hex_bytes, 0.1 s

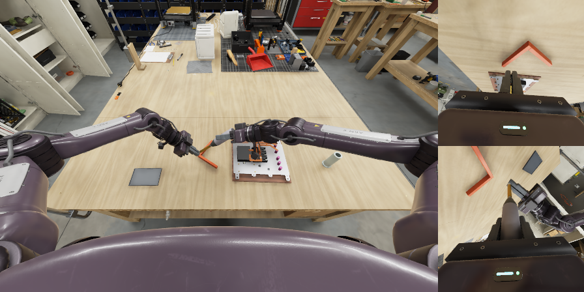R 11 495 394, -83 49 29, -54 -54 -64, 36. L -111 614 385, 55 83 0, 0 0 100, 3. Base. Head 0 55. Camera 725, 0 82 57, 100 0 0

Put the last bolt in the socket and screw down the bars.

800800800800800800FFF7EA8017F8800800800FF0800800800800800
